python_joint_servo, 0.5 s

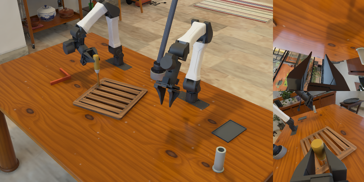R joints -6 3 120 61 23 88, 341 -156 187, 7 91 -40, 99 -10 -3, 31. L joints -13 -18 118 45 91 1, 346 366 148, 56 14 -82, -24 97 0, 40. Camera 1321 1198 1026, -58 -61 -54, -72 69 -2
right.servo_j([-0.107, 0.047, 2.088, 1.066, 0.410, 1.544])
right.gripper.move(0.031)
left.servo_j([-0.220, -0.321, 2.065, 0.781, 1.584, 0.015])
left.gripper.move(0.040)

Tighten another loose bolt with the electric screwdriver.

right.servo_j([-0.107, 0.049, 2.082, 1.075, 0.416, 1.534])
right.gripper.move(0.021)
